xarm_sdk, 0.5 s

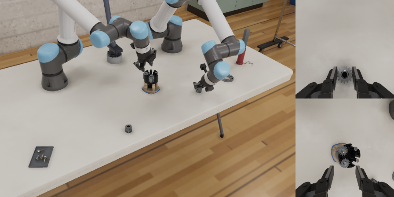R 422 -18 183, -26 32 -91, -8 93 35, 46. L 565 245 42, -62 16 -77, 26 97 0, 31. Camera 1531 -727 985, -66 43 -61, 54 84 1
right.set_servo_cartesian([421.7, -17.6, 183.3, 158.8, -12.3, -170.1])
right.set_gripper_position(455)
left.set_servo_cartesian([565.4, 244.9, 41.6, -179.9, -39.7, 165.0])
left.set_gripper_position(312)

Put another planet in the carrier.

right.set_servo_cartesian([447.1, -32.2, 196.8, 155.1, 11.6, -147.4])
left.set_servo_cartesian([565.3, 245.2, 41.1, -180.1, -39.5, 165.1])
left.set_gripper_position(196)
